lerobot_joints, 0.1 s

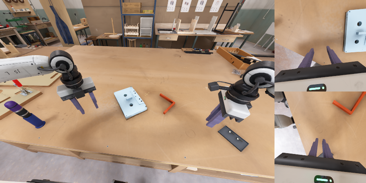R joints 75 63 -69 114 -94 99 -21, 410 -299 138, 0 0 -100, 94 -33 0, 19. L joints 105 64 -105 114 -85 86 -91, 410 298 139, 0 0 -100, 64 -77 0, 58. Torso joints 320. Base. Camera 152 11 534, 72 9 -68, 13 -99 0
{"right_j1.pos": 74.5, "right_j2.pos": 63.5, "right_j3.pos": -68.9, "right_j4.pos": 114.3, "right_j5.pos": -93.5, "right_j6.pos": 99.4, "right_j7.pos": -21.0, "right_grip.pos": 15, "left_j1.pos": 104.8, "left_j2.pos": 64.1, "left_j3.pos": -105.1, "left_j4.pos": 114.5, "left_j5.pos": -85.0, "left_j6.pos": 85.8, "left_j7.pos": -91.2, "left_grip.pos": 45, "t1.pos": 319.5, "forward.pos": 0.0, "left.pos": 0.0, "turn_left.pos": 0.0}

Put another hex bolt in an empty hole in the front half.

{"right_j1.pos": 74.5, "right_j2.pos": 63.6, "right_j3.pos": -68.9, "right_j4.pos": 114.3, "right_j5.pos": -93.5, "right_j6.pos": 99.4, "right_j7.pos": -21.2, "right_grip.pos": 15, "left_j1.pos": 104.8, "left_j2.pos": 64.1, "left_j3.pos": -105.1, "left_j4.pos": 114.5, "left_j5.pos": -85.0, "left_j6.pos": 85.8, "left_j7.pos": -91.2, "left_grip.pos": 45, "t1.pos": 319.5, "forward.pos": 0.0, "left.pos": 0.0, "turn_left.pos": 0.0}
